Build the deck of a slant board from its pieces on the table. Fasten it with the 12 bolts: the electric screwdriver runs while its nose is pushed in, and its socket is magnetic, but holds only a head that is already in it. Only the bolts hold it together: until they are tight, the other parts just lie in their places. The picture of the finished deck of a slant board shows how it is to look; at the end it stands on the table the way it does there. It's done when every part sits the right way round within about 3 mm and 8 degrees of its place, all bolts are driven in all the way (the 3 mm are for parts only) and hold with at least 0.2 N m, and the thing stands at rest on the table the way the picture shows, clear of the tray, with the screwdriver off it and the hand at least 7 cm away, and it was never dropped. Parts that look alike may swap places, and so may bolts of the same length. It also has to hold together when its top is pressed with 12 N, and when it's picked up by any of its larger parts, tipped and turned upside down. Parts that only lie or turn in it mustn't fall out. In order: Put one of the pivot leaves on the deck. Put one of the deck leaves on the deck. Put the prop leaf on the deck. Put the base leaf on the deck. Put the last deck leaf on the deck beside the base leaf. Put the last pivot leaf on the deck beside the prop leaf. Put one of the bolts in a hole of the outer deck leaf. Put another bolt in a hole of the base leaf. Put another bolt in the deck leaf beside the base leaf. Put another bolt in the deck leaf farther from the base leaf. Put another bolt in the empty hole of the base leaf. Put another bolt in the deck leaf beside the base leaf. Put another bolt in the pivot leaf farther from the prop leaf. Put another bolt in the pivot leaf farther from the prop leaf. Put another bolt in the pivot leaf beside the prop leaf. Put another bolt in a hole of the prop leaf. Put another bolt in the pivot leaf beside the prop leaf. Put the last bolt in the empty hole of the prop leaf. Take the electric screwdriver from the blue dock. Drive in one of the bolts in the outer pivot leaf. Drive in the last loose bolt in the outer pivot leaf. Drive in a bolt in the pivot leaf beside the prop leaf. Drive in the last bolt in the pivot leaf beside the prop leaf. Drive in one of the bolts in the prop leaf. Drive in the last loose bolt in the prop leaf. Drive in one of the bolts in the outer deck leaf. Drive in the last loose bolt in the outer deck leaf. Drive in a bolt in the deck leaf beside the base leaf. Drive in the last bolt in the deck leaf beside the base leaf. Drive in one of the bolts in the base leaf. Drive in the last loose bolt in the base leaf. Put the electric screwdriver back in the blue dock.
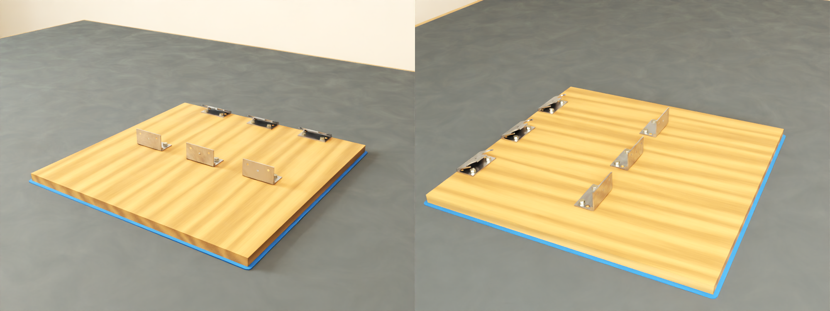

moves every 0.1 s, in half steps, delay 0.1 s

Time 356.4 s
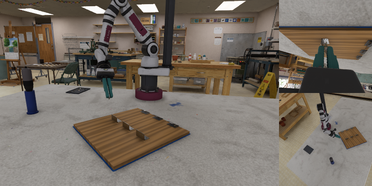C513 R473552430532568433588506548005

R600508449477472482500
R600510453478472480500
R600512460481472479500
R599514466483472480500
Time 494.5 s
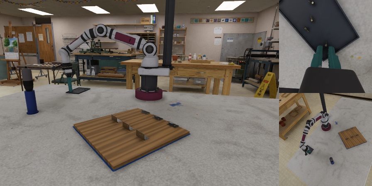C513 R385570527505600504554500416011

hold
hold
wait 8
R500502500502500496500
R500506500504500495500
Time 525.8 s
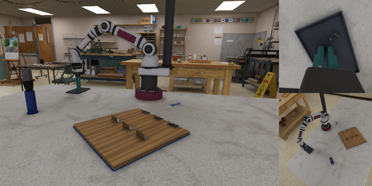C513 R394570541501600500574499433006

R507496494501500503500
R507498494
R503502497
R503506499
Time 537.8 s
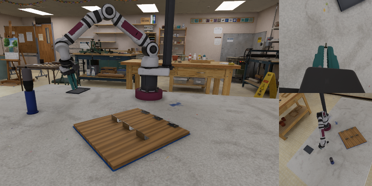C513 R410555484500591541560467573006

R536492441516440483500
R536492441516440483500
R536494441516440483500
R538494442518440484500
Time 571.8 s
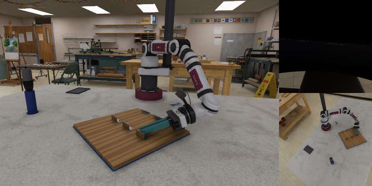C513 R502566382406532485515498401005

hold
hold
R498502499500500500514
R498502499500500500506
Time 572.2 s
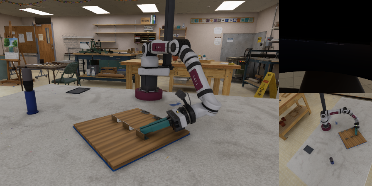C513 R502566382406532485515498401005

hold
hold
hold
hold
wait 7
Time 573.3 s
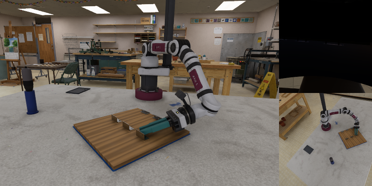C513 R502566382406532485515498401011

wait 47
R500496500
R500490500
R499484502
R497476503501502498500
R489474506499504497500
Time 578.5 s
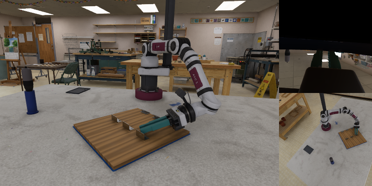C513 R502563382406532485515498401011

R476478511497510497500
R461482516496516494500
R447482523493520491500
R434482533491526490500
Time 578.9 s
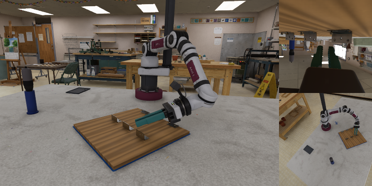C513 R495558385407536492506495400011

R422480541489532489500
R414480548487536486500
R412482554484540487500
R415482557483542489500
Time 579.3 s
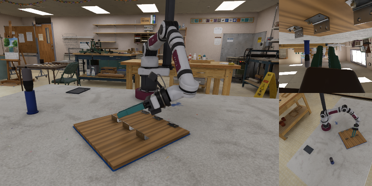C513 R481555393410544508486487402011

R419480559481544488500
R421480562479546487500
R424482566479546489500
R425484568478548491500
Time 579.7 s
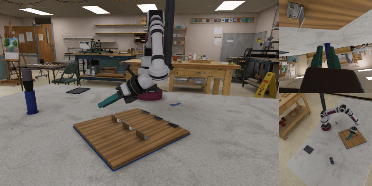C513 R461550408423556530450475417011

R428486572477550492500
R429488574476550494500
R433490576476552496500
R435492577475554498500
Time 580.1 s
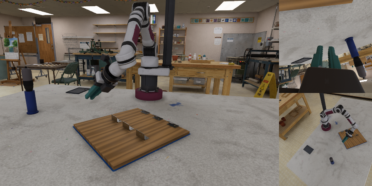C513 R445548424441567544422466447011

R437494577475554498500
R440496579474556500500
R444498581473558502500
R445498583475558502500
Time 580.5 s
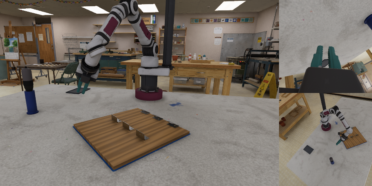C513 R432547441461578550408461490011

R447498584477558503500
R449502585476560505500
R451504586478560506500
R453506586480560507500
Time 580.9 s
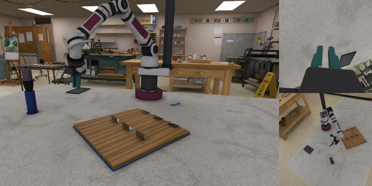C513 R421547459482586547416462538011

R455506585479560508500
R457508586481560509500
R459510587481560509500
R461512588483560510500
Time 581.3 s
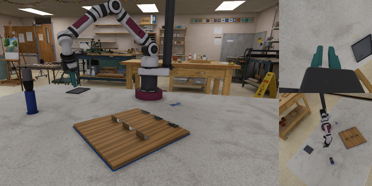C513 R411549478497593537445467576011

R464514589483560510500
R468516591485560511500
R471518594487558510500
R475520596487558510500
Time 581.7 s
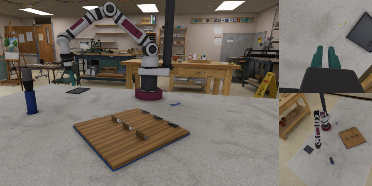C513 R404552498504597524487476596011

R476520596487558510500
R481522596487558510500
R485524596489558511500
R488524595491556511500
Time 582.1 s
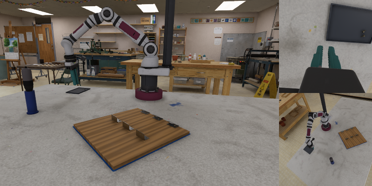C513 R399556519506599511532487594011

R494524591492552509500
R497524584492546508500
R499520569495538507500
R502518553495530507500
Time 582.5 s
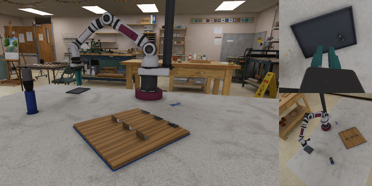C513 R398562538503600503565496576011

R501520538498522506500
R501520524499514502500
R502518512
R500518504
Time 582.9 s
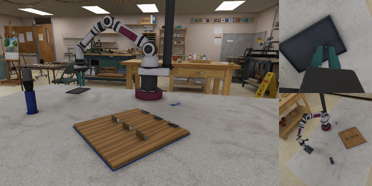C513 R399566545500600500576500565011

R499514502
R500508500
R500504500
hold
